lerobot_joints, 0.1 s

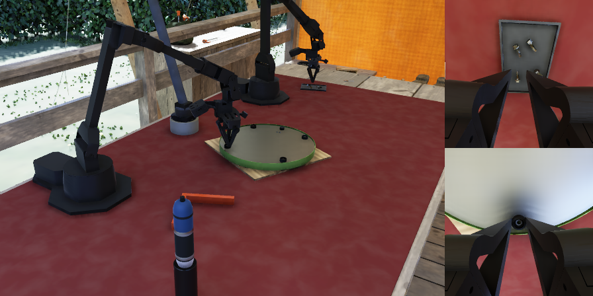R joints 65 20 99 0 62 15, 236 -87 45, 0 0 -100, 76 -65 -1, 19. L joints -66 -3 132 0 51 -46, 173 724 37, 0 0 -100, 33 -94 0, 20. Camera 879 -1085 589, -50 75 -43, 83 55 0
{"right_j1.pos": 65.2, "right_j2.pos": 19.6, "right_j3.pos": 98.7, "right_j4.pos": 0.4, "right_j5.pos": 61.6, "right_j6.pos": 15.2, "right_grip.pos": 29, "left_j1.pos": -65.9, "left_j2.pos": -2.6, "left_j3.pos": 131.7, "left_j4.pos": -0.2, "left_j5.pos": 51.1, "left_j6.pos": -46.5, "left_grip.pos": 31}

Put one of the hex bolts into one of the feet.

{"right_j1.pos": 65.2, "right_j2.pos": 19.6, "right_j3.pos": 98.7, "right_j4.pos": 0.4, "right_j5.pos": 61.6, "right_j6.pos": 15.2, "right_grip.pos": 27, "left_j1.pos": -66.0, "left_j2.pos": -1.8, "left_j3.pos": 132.3, "left_j4.pos": -0.2, "left_j5.pos": 49.6, "left_j6.pos": -46.5, "left_grip.pos": 31}
